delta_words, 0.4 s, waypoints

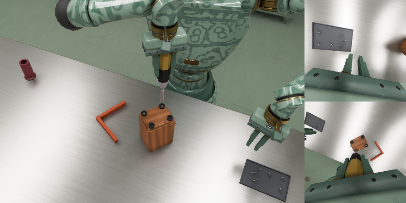R 36 611 609, 3 99 -13, -97 -1 -24, 33. L 329 839 504, -26 96 -13, -84 -16 51, 17. Base. Camera 933, 0 78 63, 100 0 0

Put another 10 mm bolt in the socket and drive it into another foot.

R up 3 away 1 tipaway 0 close 33 L right 39 down 57 near 30 tipaway 9 ccw 10 tipright 14 B500500500
